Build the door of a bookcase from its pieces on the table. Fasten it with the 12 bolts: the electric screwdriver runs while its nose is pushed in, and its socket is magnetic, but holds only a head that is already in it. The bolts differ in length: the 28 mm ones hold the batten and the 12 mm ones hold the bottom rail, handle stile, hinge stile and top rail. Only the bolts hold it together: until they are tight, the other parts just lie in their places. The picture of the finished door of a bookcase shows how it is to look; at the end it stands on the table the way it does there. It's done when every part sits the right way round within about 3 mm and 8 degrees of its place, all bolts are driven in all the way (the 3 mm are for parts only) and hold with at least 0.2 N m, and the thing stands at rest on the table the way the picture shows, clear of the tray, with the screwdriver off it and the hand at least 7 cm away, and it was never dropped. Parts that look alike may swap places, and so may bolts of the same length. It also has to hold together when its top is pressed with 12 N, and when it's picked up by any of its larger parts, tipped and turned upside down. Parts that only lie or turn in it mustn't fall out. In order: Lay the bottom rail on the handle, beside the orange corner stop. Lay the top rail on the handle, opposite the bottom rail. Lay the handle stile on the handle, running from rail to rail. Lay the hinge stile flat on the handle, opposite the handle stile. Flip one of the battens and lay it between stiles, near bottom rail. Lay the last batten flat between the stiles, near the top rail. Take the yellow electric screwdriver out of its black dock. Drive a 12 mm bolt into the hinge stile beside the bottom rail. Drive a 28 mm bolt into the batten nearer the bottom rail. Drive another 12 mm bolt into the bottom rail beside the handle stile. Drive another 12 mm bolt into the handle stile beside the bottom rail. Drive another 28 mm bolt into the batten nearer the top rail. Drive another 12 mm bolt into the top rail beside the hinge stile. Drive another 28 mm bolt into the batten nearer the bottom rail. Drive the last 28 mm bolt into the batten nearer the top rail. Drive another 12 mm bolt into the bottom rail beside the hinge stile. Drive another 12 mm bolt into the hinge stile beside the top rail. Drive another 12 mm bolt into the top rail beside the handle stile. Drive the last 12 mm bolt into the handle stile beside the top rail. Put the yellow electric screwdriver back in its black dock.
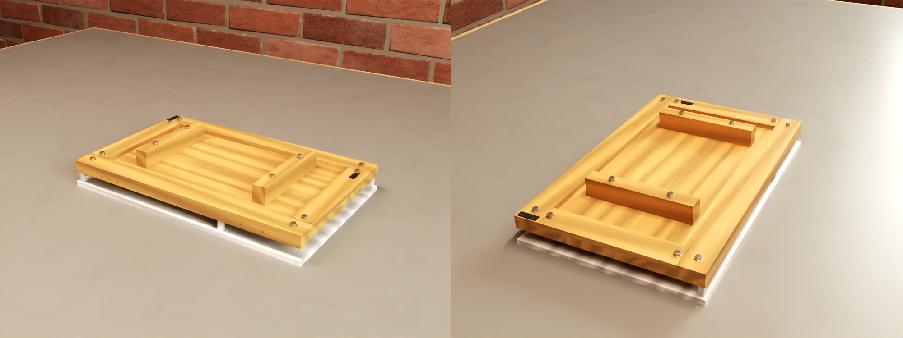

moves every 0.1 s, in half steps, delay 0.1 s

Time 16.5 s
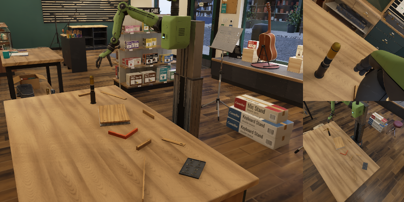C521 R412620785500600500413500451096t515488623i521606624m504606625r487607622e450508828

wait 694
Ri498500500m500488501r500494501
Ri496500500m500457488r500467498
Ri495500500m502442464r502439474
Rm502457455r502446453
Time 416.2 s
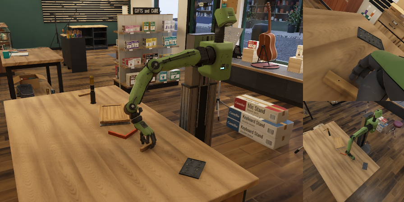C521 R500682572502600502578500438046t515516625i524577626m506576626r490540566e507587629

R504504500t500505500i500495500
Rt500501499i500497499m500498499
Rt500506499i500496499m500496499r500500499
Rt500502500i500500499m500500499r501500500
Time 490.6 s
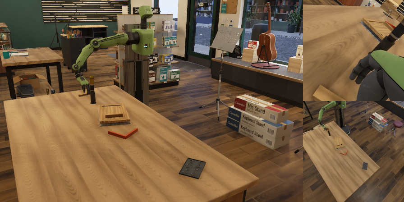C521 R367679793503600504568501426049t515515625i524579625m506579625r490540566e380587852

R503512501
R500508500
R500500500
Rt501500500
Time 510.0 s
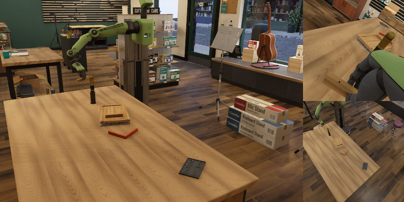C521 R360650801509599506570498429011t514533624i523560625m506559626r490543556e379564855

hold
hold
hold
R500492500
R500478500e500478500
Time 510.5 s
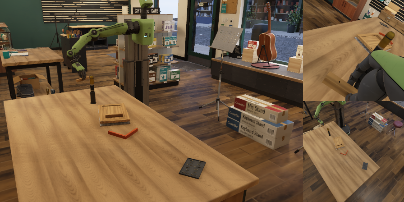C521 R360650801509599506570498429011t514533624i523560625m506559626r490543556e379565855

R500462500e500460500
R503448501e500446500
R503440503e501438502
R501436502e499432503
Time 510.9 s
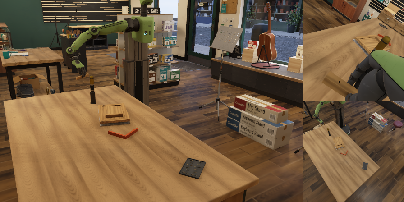C521 R360643801509599507570498429011t515533624i523560625m506559626r490543556e379558855

R501436502e499428503
R503440501e498428505
R503448503e497432508
R506460504e497442508
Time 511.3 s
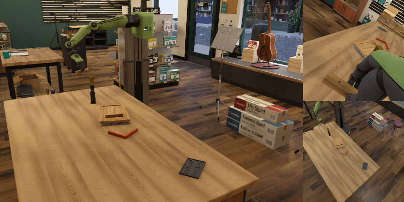C521 R360630800511599508571498429011t515533624i523560625m506559626r490543556e380547854

R506478504e497460508
R503492503
hold
hold
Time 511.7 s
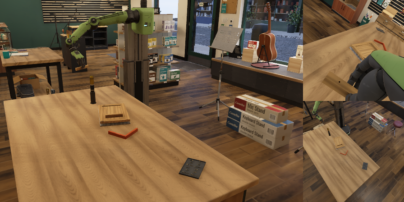C521 R360625801509599506570498429011t515533624i523560625m506559626r490543556e379539855

hold
hold
hold
R500486500501500497500
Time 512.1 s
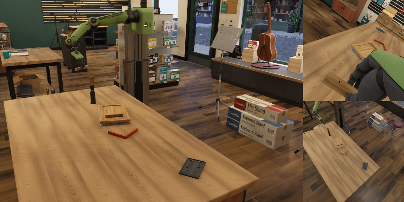C521 R360625801509599506570498429011t515533624i523560625m506559626r490543556e379540855

R499466498504496494500
R499454498505494491500
R499452498505494491500
R500464500504496494500
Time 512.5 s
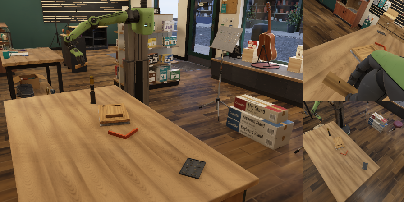C521 R360618801514599509572497431011t515533624i523560625m506559626r490543556e380539853

R501482502
R501494502
hold
hold
hold
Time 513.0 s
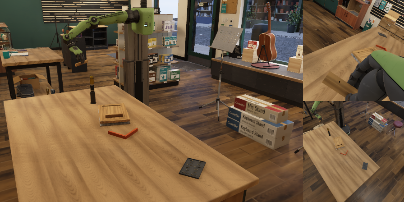C521 R360615801515598511573496431011t515533624i523560625m506559626r490543556e380538852

B502500500
B507500500
R502500499 B514500500
B522500500
B530500500
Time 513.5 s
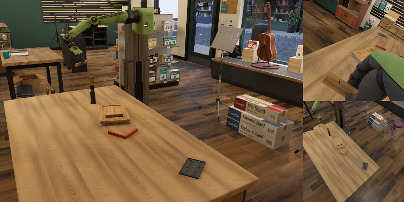C521 R361614799515598511573496431011t515533624i523560625m506559626r490543556e382538850

B538500500
B545500500
B551500500
Rt501513496i500495499 B556500500
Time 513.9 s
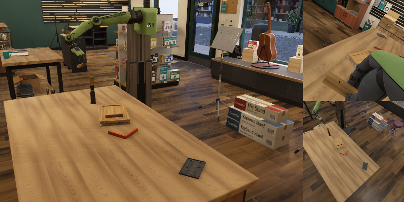C521 R368615786515598511573496431011t515533624i523560625m506559626r490543556e389538837

B561500500
B566500500
B569500500
B572500500
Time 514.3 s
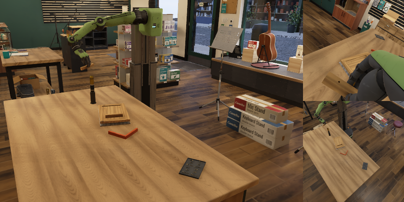C521 R381615764515598511573496431011t515533624i524560626m506559626r490543556e401538815

B573500501
B574500501
B574500500
B575500500
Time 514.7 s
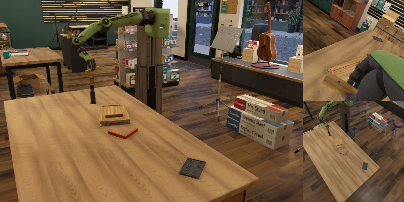C521 R396615737515598511573496432011t515533624i524560626m506559626r490543556e416538788

B573500500
Rt501513496 B570500500
B567500500
B563500500
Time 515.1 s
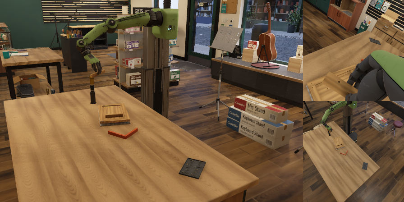C521 R411615710515598511573496432011t515533624i524560626m506559626r490543556e431538762

B558500500
Ri499494498 B553500500
B547500500
B540500500
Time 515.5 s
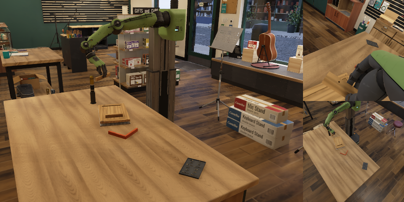C521 R424615689515598511573496432011t515533624i524560626m506559626r490543556e444538740

B533500500
B526500500
B518500500
B510500500
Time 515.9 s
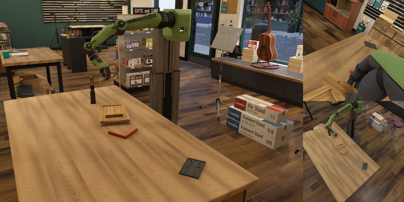C521 R431615676515598511573496432011t515533624i524560625m506559626r490543556e451538728

hold
hold
Rt502513496
hold
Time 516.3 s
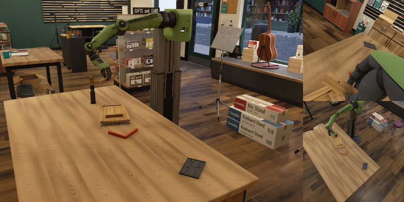C521 R432615674515598511573496432011t515533624i524560625m506559626r490543556e452538726

hold
hold
hold
hold
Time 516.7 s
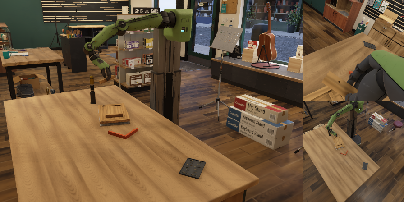C521 R432615674515598511573496432011t515533624i524560625m506559626r490543556e452538726

hold
hold
Rt501514496
hold
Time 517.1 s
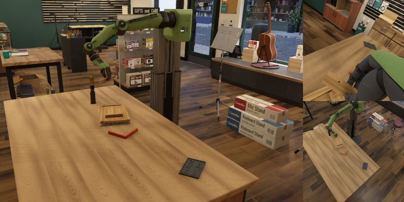C521 R432615674515598511573496432011t515533624i524560625m506559626r490543556e452538726

R502506504
R501524513502504504500
R501544523504506505500
R503564533507510506500
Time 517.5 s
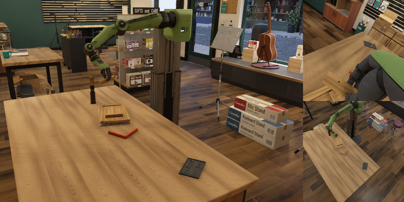C521 R432617675515598511572497431011t515533625i524560625m506559626r490543556e452538726

R503576540507514508500
R503584544508518510500
R503586549507522512500
R503586550506528515500
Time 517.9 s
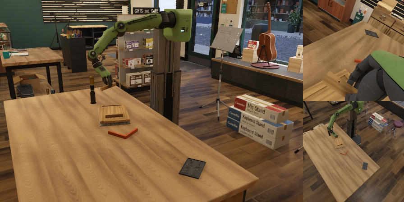C521 R433632683511598515565505424011t515533625i524560625m506559626r490543556e450541731

R505582548506532515500
R506576545505534513500
R507568543503532514500
R507558538503530512500
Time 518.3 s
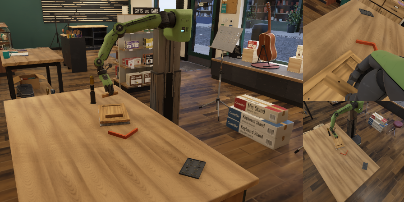C521 R433649694505598518546514412011t515533625i524560625m506559626r490543556e448544739

R507544532502526510500
R508532525501520508500
R508522519503514507500
R505510511
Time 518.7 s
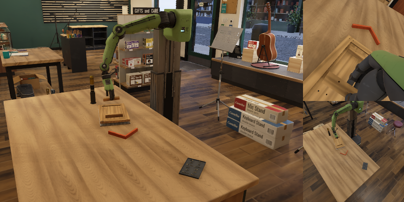C521 R435659701501598519528518406011t515533625i524560625m506559626r490543556e447547746

hold
hold
Rt500513496
hold
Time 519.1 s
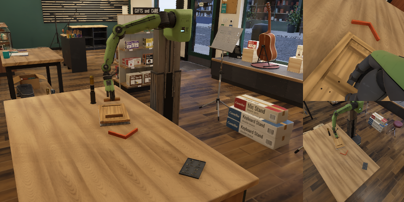C521 R435660702500598520525520405011t515533625i524560625m506559626r490543556e447547746

hold
hold
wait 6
Rt501513496m499493498
hold
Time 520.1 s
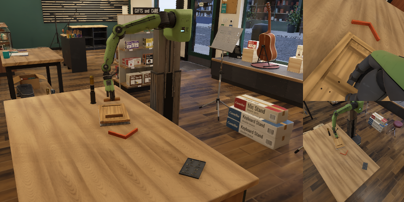C521 R435660702500598520525520405011t515533625i524560625m506559626r490543556e447547746

hold
hold
hold
hold
hold
Rm500493497
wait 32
Ri499494498
hold
hold
hold
hold
hold
hold
hold
hold
hold
hold
Rm500493496
hold
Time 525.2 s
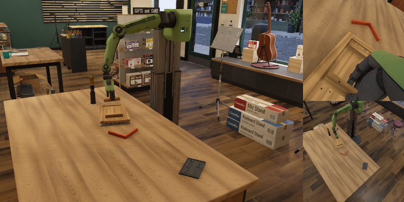C521 R435660702500598520525520405011t515533625i524560625m506559626r490543556e447547746

hold
hold
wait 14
Ri498493498
Rt502513496
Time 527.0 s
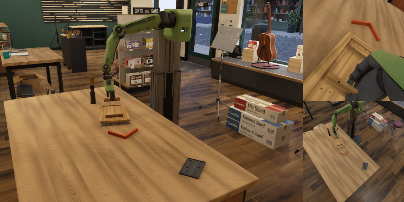C521 R435660702500598520525520405011t515533625i524560625m507559626r490543556e447547746

hold
hold
R500502500497500499500t501513496m499493498
R496508500493500499500
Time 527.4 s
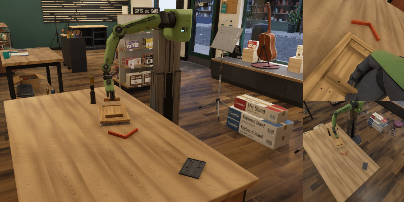C521 R435660702500598520525519405011t515533625i523560626m507559625r490543556e447547746

R491516499487502499500
R493528503482502499500
R496538506480502499500
R501544508480502499500
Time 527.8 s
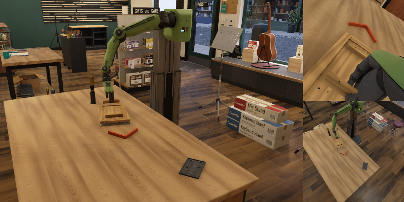C521 R434665702501599510524510403011t515533625i523560626m506559626r490543556e448554752

R505542507483502501500
R506534504487502501500
R503526501490500502500t500513496
R503514501
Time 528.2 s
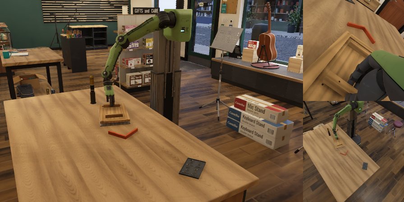C521 R435673703501600499523499403011t515533625i523560626m506559626r490543556e452566758

hold
hold
Rm500493497
hold
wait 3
